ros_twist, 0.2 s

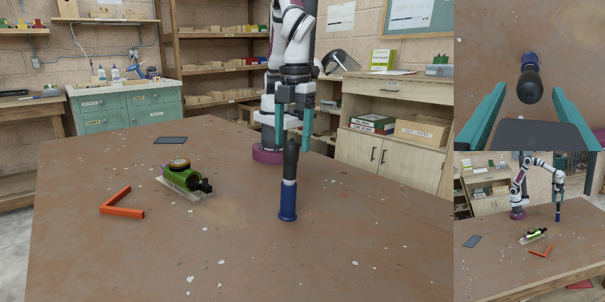R 242 338 201, 0 0 -100, 18 -98 0, 62. Camera 679 774 408, -48 -80 -35, -85 52 -3

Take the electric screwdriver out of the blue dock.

twist: {linear: {x: 0.000, y: 0.000, z: -0.098}, angular: {x: 0.00, y: 0.00, z: 0.00}}
gripper: {position: 0.062}
